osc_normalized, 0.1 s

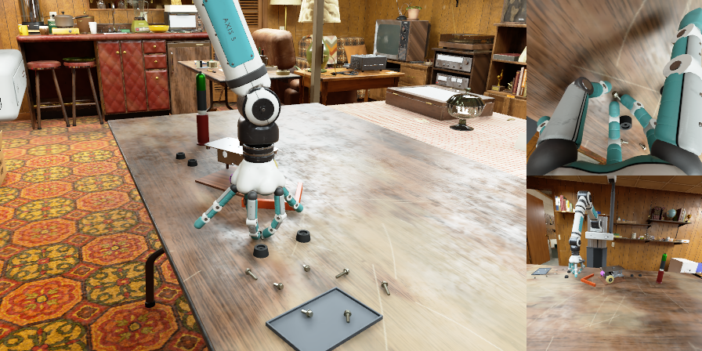R 556 -93 16, 0 0 -100, -1 -100 0, 23, tips 0 -21 147, 110 -36 131, 11 15 146, -11 16 146, -113 -37 129. Base. Camera 230 -858 437, 38 86 -35, 92 -40 0

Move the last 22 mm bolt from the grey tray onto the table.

[0.003, 0.001, 0.041, 0.000, 0.000, 0.000, 0.71, 0.000, 0.011, -0.002, 0.000, 0.000, 0.000, 0.000, 0.000, 0.000, 0.000, 0.000, 0.000, 0.000, 0.000, 0.000, 0.000, 0.000, 0.000]
